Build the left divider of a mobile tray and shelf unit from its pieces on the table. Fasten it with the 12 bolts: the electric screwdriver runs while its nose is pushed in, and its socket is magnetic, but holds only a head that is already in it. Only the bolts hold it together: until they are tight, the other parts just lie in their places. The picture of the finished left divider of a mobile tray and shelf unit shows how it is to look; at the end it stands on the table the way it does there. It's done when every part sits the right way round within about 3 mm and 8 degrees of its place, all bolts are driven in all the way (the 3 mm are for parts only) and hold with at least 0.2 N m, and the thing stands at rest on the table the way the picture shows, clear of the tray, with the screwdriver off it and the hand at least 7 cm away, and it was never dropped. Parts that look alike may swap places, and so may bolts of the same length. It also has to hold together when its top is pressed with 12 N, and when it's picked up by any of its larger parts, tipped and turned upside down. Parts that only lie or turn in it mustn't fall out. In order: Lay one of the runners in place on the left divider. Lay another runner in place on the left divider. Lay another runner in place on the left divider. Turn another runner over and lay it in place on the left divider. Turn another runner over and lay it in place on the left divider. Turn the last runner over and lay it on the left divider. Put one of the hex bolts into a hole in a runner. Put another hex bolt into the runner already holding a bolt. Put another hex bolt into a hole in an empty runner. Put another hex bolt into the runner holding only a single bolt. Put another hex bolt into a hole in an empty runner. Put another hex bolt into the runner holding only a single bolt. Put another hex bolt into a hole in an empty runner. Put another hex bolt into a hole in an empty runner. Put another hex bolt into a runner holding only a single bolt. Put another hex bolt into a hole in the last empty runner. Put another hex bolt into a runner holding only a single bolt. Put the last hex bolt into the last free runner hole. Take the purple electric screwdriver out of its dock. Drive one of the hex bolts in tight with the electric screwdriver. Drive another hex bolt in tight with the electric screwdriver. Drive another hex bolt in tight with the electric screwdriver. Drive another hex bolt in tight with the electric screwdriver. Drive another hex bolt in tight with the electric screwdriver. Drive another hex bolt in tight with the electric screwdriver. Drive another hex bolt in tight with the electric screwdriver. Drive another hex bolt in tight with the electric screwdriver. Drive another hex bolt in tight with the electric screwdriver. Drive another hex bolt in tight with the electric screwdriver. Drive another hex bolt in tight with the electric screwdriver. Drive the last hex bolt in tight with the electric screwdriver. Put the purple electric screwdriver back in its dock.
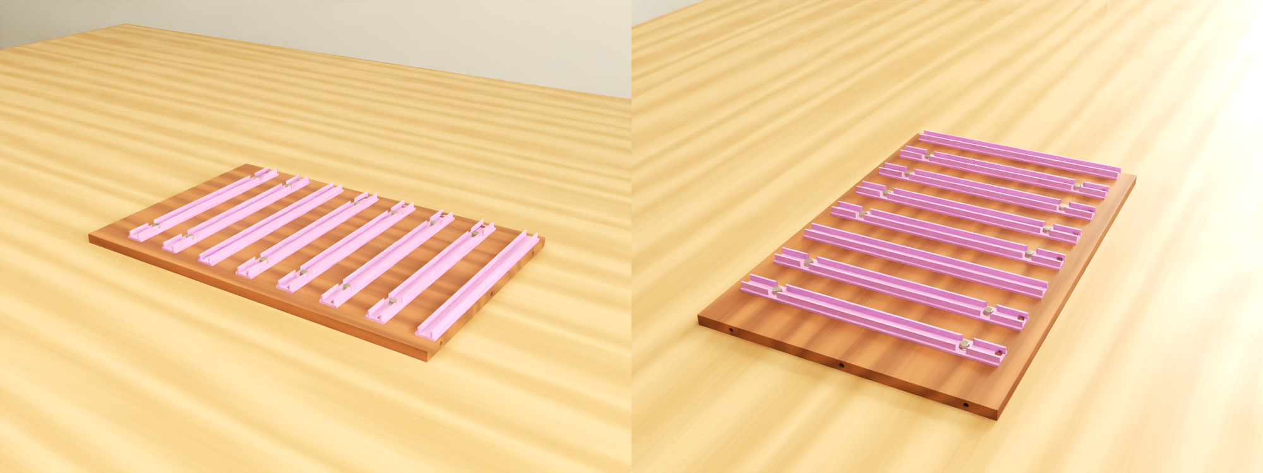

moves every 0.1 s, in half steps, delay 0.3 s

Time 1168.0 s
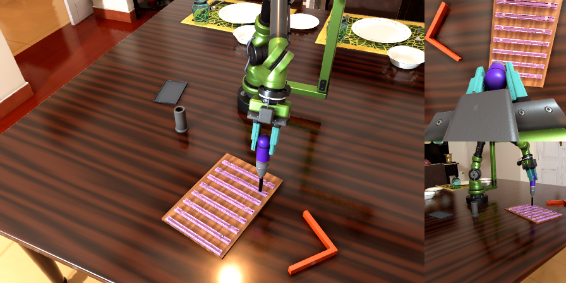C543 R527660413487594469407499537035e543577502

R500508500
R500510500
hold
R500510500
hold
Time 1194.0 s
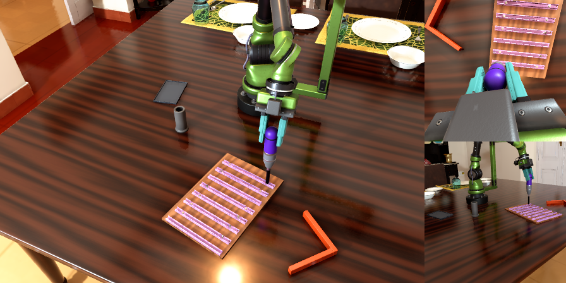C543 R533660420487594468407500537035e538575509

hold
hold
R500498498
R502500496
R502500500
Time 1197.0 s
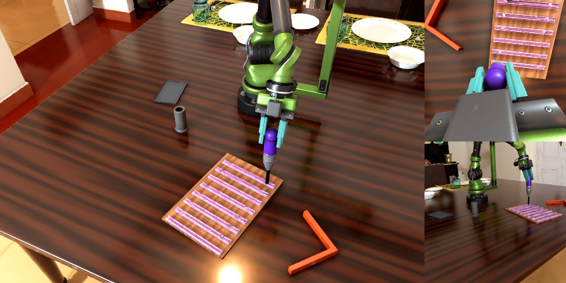C543 R533661420487594468407499536035e538575509

R502508500
R502508498
hold
R500510500
hold
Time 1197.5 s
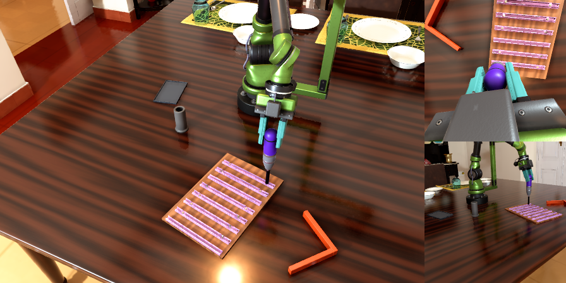C543 R533662420487594468407500537035e538575509

hold
hold
R500510500
hold
R500510500
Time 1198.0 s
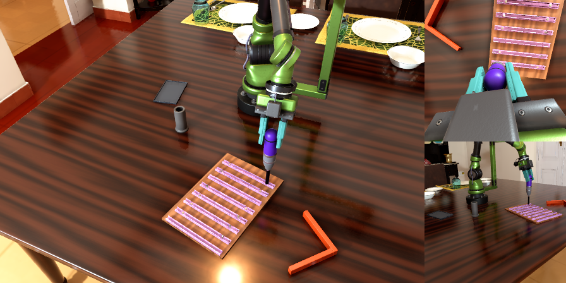C543 R533662420487594468407499536035e538575509

hold
hold
hold
R500510500
hold
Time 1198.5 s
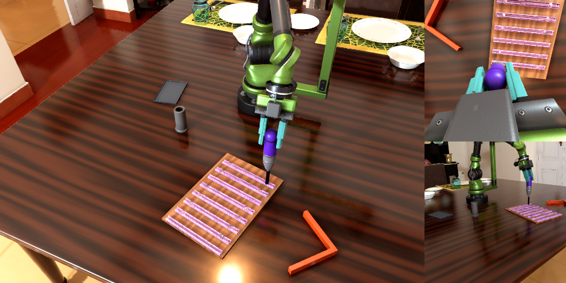C543 R533662420487594468407499536035e538575509

hold
R502510500
hold
hold
R500510500
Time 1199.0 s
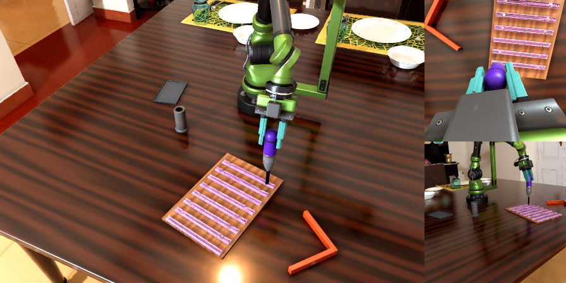C543 R533662420487594468407499536035e538575509

hold
hold
hold
hold
hold
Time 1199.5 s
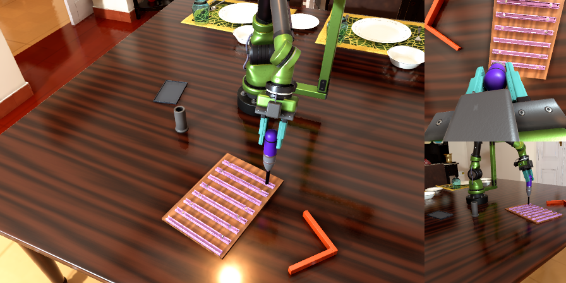C543 R533662420487594468407499536035e538575509

hold
hold
hold
hold
hold
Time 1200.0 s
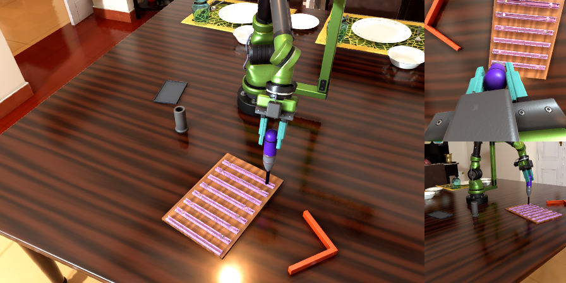C543 R533662420487594468407499536035e538575509

hold
hold
hold
hold
hold
hold
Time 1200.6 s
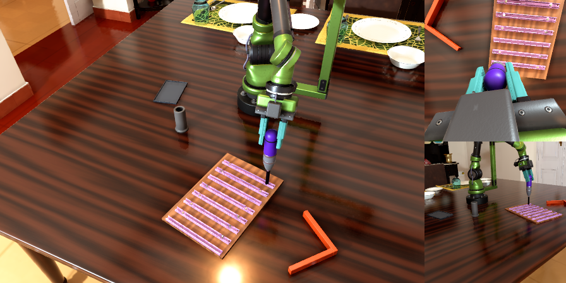C543 R533662420487594468407499536035e538575509

hold
hold
hold
hold
hold
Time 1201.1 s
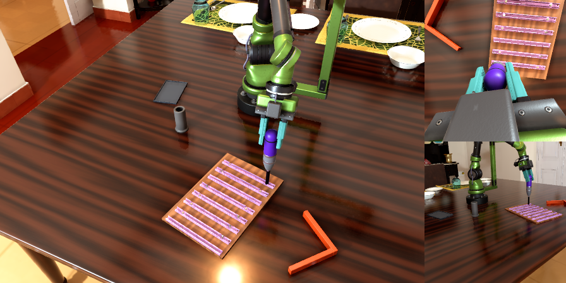C543 R533662420487594468407499536035e538575509

hold
hold
hold
hold
hold
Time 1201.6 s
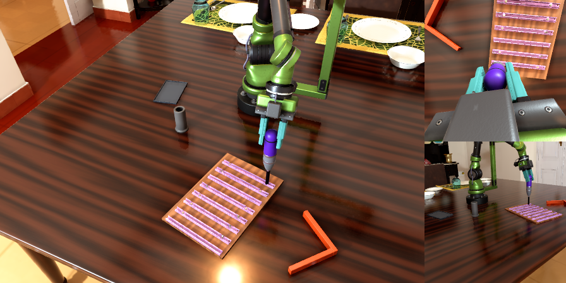C543 R533662420487594468407499536035e538575509

hold
hold
hold
hold
hold
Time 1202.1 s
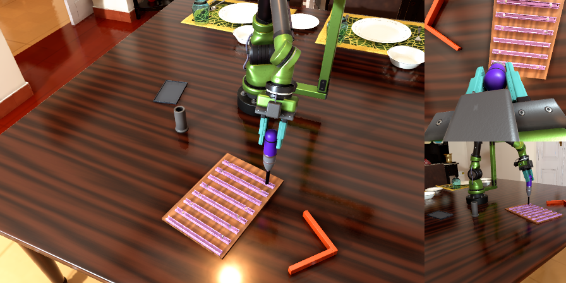C543 R533662420487594468407499536035e538575509

hold
hold
hold
hold
hold
hold
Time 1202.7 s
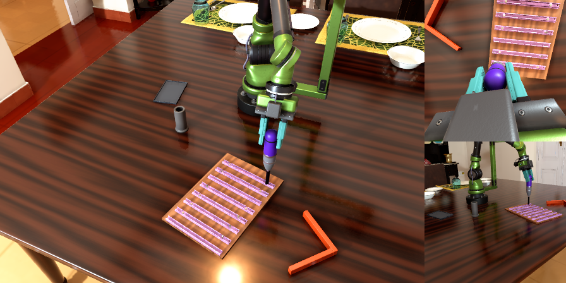C543 R533662420487594468407499536035e538575509

hold
hold
R502506500
R502498500
R500494502498500496500
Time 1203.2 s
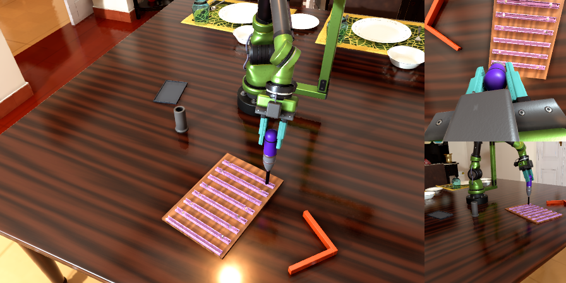C543 R533662420487594468407499536035e538575509

R492496503497500492500
R482502507495500484500
R471502510491500477500
R469504512490502475500
R471504510491502477500
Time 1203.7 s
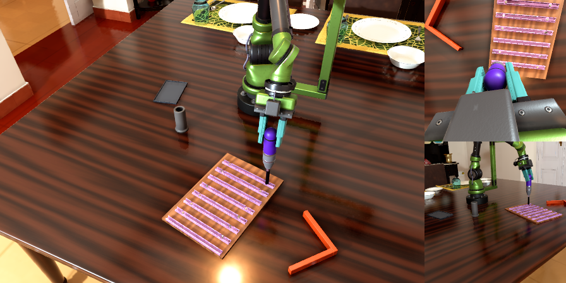C543 R532661420489594467407501536035e538575510

R480502507493500484500
R490502503
R498500500498500496500
R500500500
hold
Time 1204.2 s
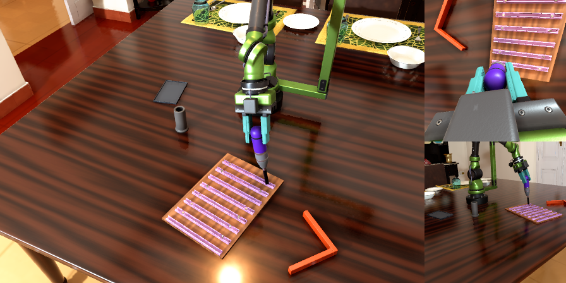C543 R525662423506592461409521536035e536575514

hold
R494502502496500494500
R484506507495500486500
R473510512491500477500
R469512514490502475500
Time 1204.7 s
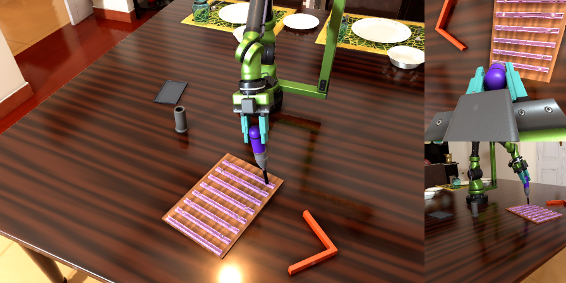C543 R524662423507592461409522535035e536575514

R471512514491502477500
R475512510493500480500
R482508507495500484500
R490506503497500490500
R496502502
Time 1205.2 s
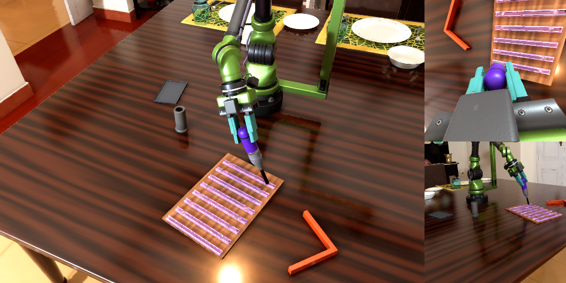C543 R517664426522586454415540534035e533575513

R500498502
R500496502
R498492502
R496488502
R496486502502500500500
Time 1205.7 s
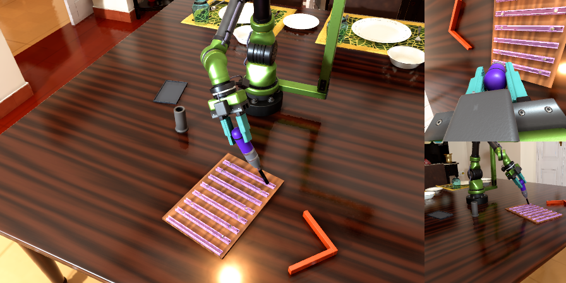C543 R515666427529583451418547532035e531575511

R492484503502500504500
R487484509502500506500
R473482516501500508500
R458482523503500510500
R446484529503500510500
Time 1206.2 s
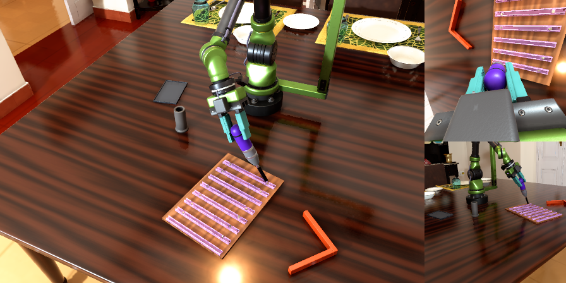C543 R514663427528584453417546533035e532575512

R442488532503500508500
R444492531503500508500
R450494527503500508500
R463496520
R475498512500500502500
